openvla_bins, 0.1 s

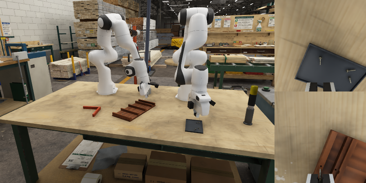R 72 33 1407, 22 94 25, -26 30 -92, 6. L 349 135 1094, 2 95 31, 15 31 -94, 9. Camera 538, -2 -95 -31

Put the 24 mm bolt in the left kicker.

128 130 128 128 128 128 0 128 128 128 128 128 128 30
